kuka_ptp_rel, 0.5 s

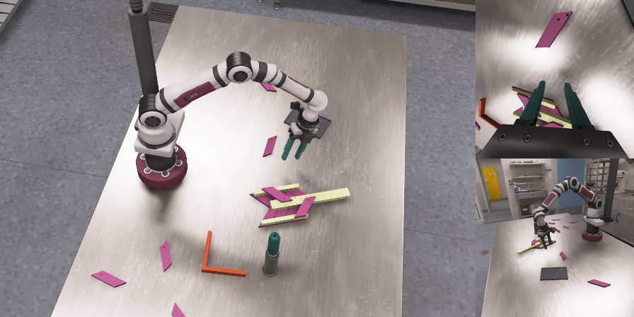R joints -16 52 77 -29 78 58, 422 91 65, -21 -18 -96, 85 46 -27, 39. Camera 445 -1022 1514, -11 59 -80, 98 19 1

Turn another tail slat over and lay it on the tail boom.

PTP_REL {A1 -17.73, A2 2.34, A3 2.02, A4 -11.61, A5 1.22, A6 44.65}
